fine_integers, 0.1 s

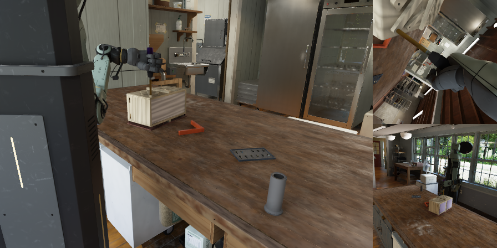R 504 -238 314, -57 -82 -8, 82 -57 -4, 0, tips 44 76 123, 27 49 79, 7 48 79, -13 44 72. Base. Camera -622 -312 425, 95 -3 -32, -3 -100 2
50387,-23808,31397,17072,9366,-16091,0,4424,7561,12336,2680,4852,7861,691,4830,7861,-1329,4444,7210,0,0,0

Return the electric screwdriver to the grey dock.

50440,-23895,31630,16848,9326,-16323,0,4316,7808,12173,2726,5546,7058,713,5443,6875,-1417,5292,6573,-1,1,0
